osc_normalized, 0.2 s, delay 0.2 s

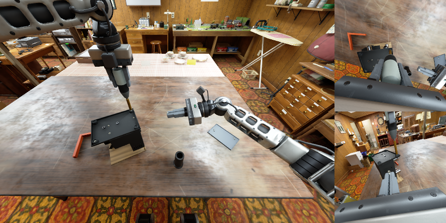R 440 -12 216, 0 97 -22, 100 0 0, 2. L 480 166 342, 0 0 -100, 9 -100 0, 37. Base. Head 0 46. Camera 119 0 564, 70 0 -72, 0 -100 0

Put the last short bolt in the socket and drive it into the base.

[0.000, 0.000, 0.000, 0.000, 0.000, 0.000, 0.99, 0.000, 0.000, 0.000, 0.000, 0.000, 0.000, 0.51, 0.000, 0.000, 0.000, 0.000, 0.000]
